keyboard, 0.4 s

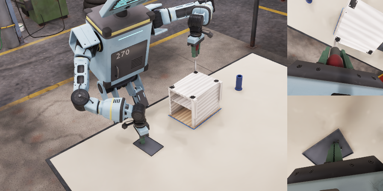R -128 1257 1353, 0 100 0, -39 0 92, 2. L 217 947 1739, -1 100 2, -63 1 -78, 36. Base. Camera 1272, -6 57 82, 100 10 0

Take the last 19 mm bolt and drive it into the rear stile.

R> r2 x1 L> f5 s1 x10
